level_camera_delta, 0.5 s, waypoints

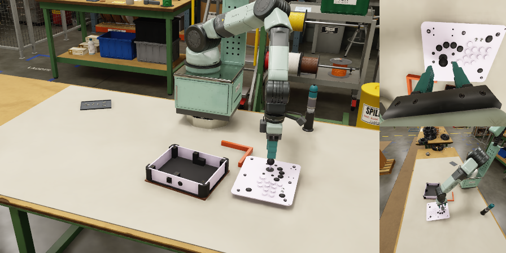R 285 723 1251, 1 100 4, -13 4 -99, 46. Camera 829, 0 45 89, 100 0 0

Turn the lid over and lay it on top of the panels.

R502566503
